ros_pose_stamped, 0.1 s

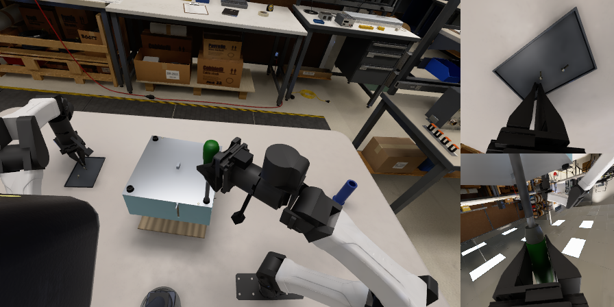R 226 -89 1095, 62 78 -9, -78 62 -1, 29. L 482 379 780, 0 0 -100, -72 70 0, 6. Camera -126 -86 1497, 70 -11 -71, -4 -99 12
right_pose: {position: {x: 0.2259, y: -0.0894, z: 1.0948}, orientation: {x: -0.323, y: 0.662, z: 0.290, w: 0.611}}
right_gripper: {position: 0.0292}
left_pose: {position: {x: 0.4820, y: 0.3791, z: 0.7800}, orientation: {x: 0.389, y: -0.921, z: 0.000, w: 0.001}}
left_gripper: {position: 0.0061}

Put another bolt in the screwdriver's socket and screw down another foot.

right_pose: {position: {x: 0.2260, y: -0.0893, z: 1.0948}, orientation: {x: -0.324, y: 0.662, z: 0.290, w: 0.611}}
right_gripper: {position: 0.0192}
left_pose: {position: {x: 0.4825, y: 0.3789, z: 0.7782}, orientation: {x: 0.389, y: -0.921, z: 0.000, w: 0.001}}
left_gripper: {position: 0.0192}
